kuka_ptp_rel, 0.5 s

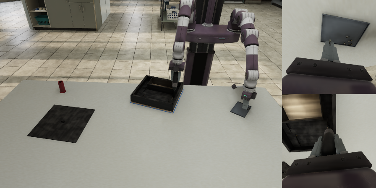R joints 13 30 58 57 0 35 -1, 473 -288 181, 0 0 -100, 23 97 0, 35. L joints -5 85 17 33 -7 43 62, 601 164 61, 7 8 -99, -79 62 0, 2. Torso joints 836. Base. Camera 1685 -453 877, -82 -5 -56, -6 100 0

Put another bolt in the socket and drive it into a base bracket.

R: PTP_REL {A1 0.02, A2 -8.91, A3 -2.29, A4 4.86, A5 -0.03, A6 6.37, A7 0.03}
R: GRIP(24.9)
L: PTP_REL {A1 -0.02, A2 0.20, A3 -0.15, A4 -0.16, A5 0.00, A6 0.13, A7 0.02}
L: GRIP(0.0)
